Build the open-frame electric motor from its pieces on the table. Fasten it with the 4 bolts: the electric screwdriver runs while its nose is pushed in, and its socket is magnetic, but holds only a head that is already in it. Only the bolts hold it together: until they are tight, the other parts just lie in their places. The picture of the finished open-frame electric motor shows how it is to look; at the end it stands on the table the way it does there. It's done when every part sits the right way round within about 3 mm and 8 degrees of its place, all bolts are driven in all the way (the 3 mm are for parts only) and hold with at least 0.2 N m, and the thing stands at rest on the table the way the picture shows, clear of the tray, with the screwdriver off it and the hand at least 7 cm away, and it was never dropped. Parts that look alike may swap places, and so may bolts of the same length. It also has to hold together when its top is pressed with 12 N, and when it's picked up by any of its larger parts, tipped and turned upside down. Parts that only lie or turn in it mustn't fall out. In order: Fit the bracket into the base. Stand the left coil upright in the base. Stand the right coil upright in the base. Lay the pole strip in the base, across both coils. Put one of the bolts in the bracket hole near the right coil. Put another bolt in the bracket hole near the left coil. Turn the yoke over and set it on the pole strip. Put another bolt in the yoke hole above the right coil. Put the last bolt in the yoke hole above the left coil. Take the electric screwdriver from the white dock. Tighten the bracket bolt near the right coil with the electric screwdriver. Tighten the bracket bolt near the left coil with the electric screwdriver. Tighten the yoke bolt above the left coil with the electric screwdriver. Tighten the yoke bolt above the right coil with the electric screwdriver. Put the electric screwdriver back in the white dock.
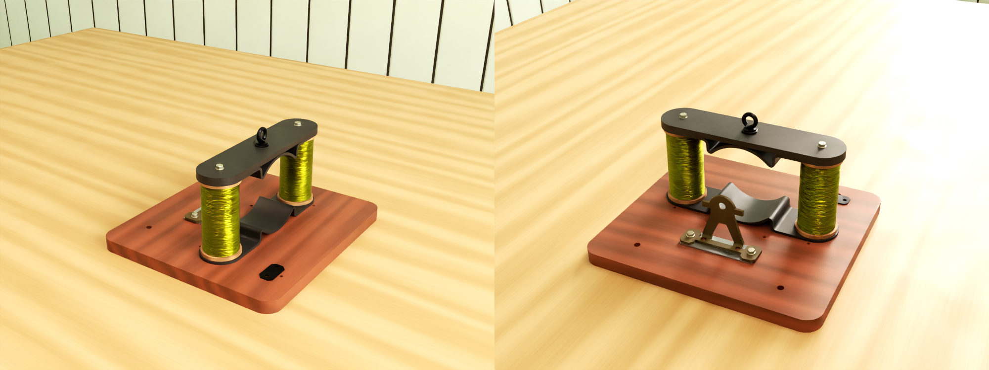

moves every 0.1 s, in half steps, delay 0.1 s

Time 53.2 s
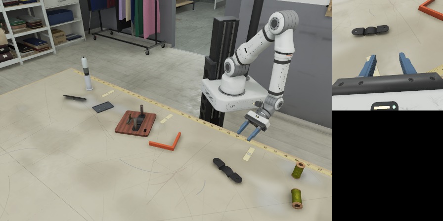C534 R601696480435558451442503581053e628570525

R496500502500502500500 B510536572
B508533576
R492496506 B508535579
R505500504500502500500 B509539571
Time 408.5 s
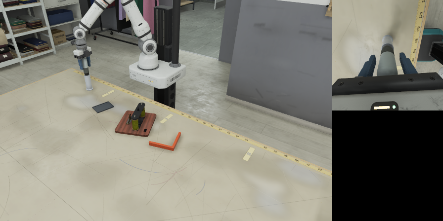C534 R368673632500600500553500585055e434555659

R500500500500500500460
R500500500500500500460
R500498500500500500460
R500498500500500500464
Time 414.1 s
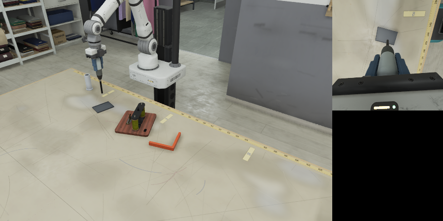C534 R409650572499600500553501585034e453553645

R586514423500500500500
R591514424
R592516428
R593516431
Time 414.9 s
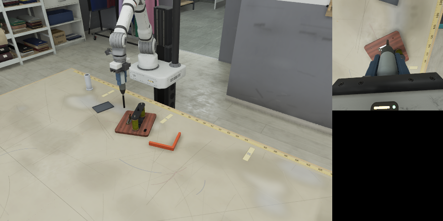C534 R446657543499600500553500585034e461560626

R523504488500500500500
R508500496
hold
hold
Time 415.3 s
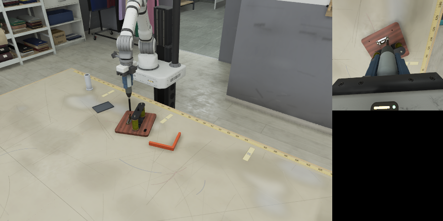C534 R453659539499600500553500585034e464561623

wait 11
R500498500
hold
hold
hold
hold
hold
hold
hold
hold
hold
R500502500
R502518501
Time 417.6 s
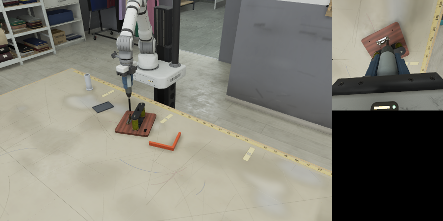C534 R453659539499600500553501585034e464561623

R502536501
R502542501
R500536500
R499520502
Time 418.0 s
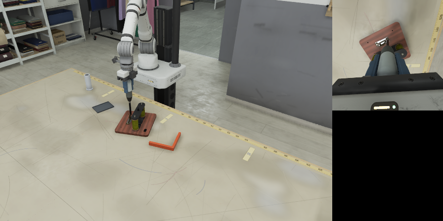C534 R453667539499600500553500585034e463563621

R499510502
hold
R499500502
hold
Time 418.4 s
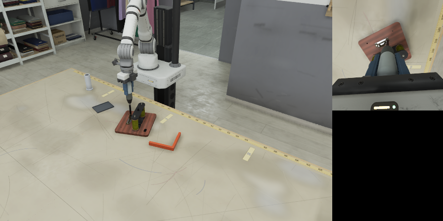C534 R453669539499600500553500585034e463564619

R499500502
hold
R499502502
hold
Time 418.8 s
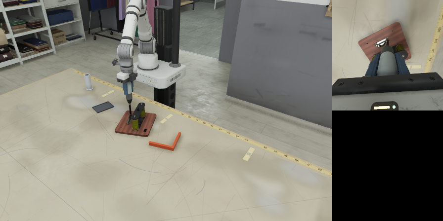C534 R453669539499600500553500585034e463564619

hold
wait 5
R500502500
R500506500
hold
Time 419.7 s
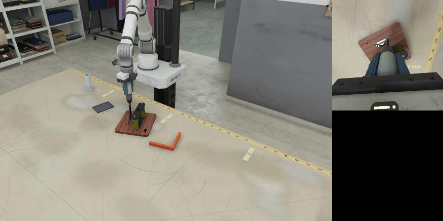C534 R453669539499600500553501585034e463564619

R499506502
R499506502
R499508502
hold
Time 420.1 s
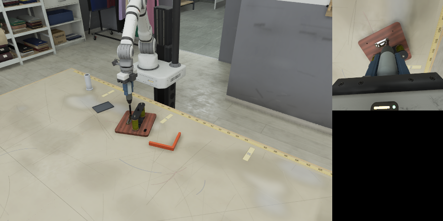C534 R453669539499600500553501585034e463564619

R500508500
hold
hold
R499508502
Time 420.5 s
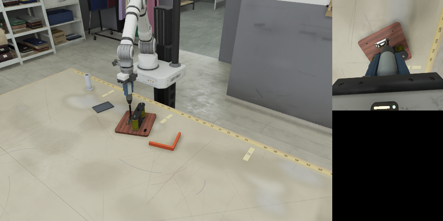C534 R453670539499600500553501585034e463564619

hold
hold
R500508500
hold
hold
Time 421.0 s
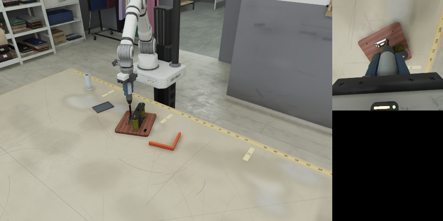C534 R453670539499600500553501585034e463564619

R499510502
hold
hold
hold
R499508502
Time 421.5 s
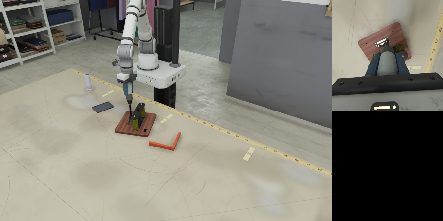C534 R453670539499600500553501585034e463564619

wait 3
R500510500
hold
hold
R497508500
R499506502
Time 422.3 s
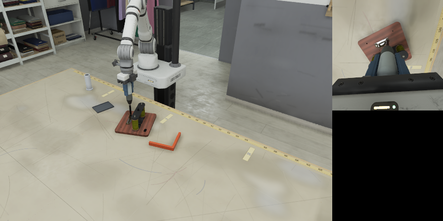C534 R453670539499600500553501585034e463564619

hold
R499508502
hold
R499508502
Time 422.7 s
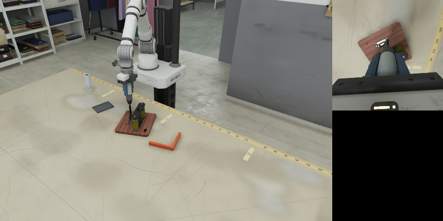C534 R453670539499600500553501585034e463564619

R500508500
hold
R500508500
R499508502
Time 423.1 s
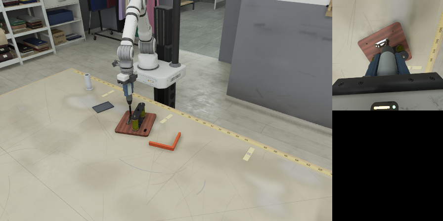C534 R453671539499600500553501585034e463564618

R499508502
R499508502
hold
hold
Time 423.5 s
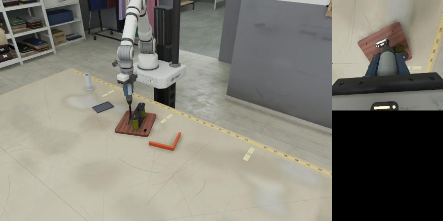C534 R453671539499600500553501585034e463564618

hold
hold
hold
hold
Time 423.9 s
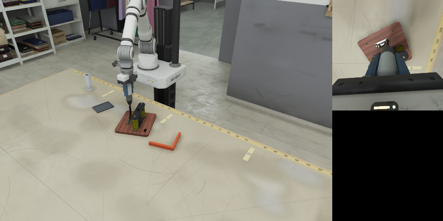C534 R453671539499600500553501585034e463564618

hold
hold
R499508502
hold
